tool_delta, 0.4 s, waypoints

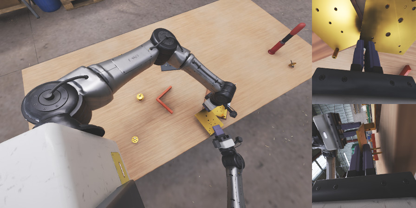R 325 660 127, -31 -1 95, 0 100 1, 3. L 293 640 239, 0 100 0, -84 -1 -55, 6. Base. Head 62 68. Camera 699, 0 93 37, 100 0 0

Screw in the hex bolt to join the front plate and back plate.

R500500500500500500498 L500499500501499564499 B500500500
